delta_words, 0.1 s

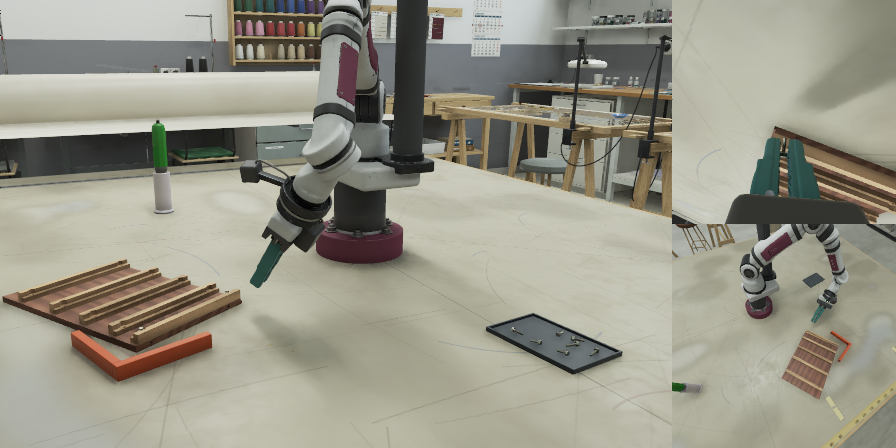R -108 318 884, -43 81 40, -41 23 -88, 6. Camera 379, 0 26 97, 100 0 0

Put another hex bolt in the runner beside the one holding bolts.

R left 40 down 1 away 25 tipnear 3 cw 4 tipleft 11 close 6
